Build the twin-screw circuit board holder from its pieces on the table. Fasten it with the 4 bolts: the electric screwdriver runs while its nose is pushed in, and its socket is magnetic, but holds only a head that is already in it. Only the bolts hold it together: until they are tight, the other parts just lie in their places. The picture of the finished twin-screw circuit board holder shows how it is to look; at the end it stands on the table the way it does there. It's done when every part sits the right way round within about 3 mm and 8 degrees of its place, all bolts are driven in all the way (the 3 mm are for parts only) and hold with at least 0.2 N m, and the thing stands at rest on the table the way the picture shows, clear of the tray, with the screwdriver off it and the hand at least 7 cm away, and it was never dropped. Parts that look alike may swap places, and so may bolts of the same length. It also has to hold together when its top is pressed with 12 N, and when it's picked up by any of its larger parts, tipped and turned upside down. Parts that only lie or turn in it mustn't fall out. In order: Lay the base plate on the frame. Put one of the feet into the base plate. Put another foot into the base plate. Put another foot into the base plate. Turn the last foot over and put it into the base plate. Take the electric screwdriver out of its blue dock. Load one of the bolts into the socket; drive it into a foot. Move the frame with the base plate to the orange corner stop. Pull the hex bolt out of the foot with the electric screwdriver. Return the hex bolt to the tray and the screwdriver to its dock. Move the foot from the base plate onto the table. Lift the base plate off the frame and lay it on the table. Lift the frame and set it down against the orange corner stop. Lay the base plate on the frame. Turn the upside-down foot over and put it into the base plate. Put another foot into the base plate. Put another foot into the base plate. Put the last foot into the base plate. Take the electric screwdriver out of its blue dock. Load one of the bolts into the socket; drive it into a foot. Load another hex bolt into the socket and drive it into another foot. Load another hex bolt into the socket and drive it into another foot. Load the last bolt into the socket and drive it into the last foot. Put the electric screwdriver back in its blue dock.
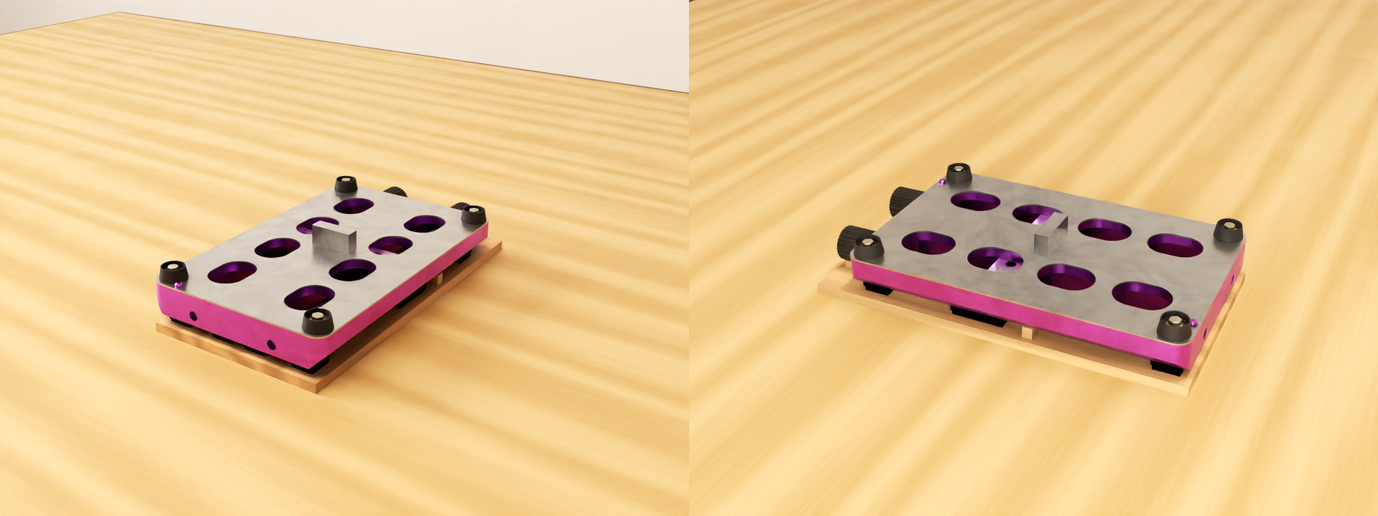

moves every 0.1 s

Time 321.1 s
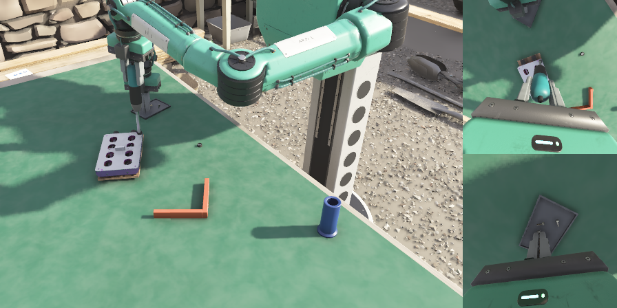C537 R427690571500600500599500489002e431594654 L432639522495600504591506459033e506605463

hold
hold
hold
hold
hold
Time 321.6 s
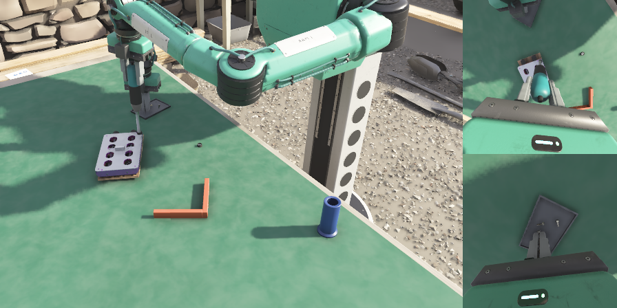C537 R427690571500600500599500489002e431594654 L432638522495600504591506459033e506605463

hold
hold
hold
hold
hold
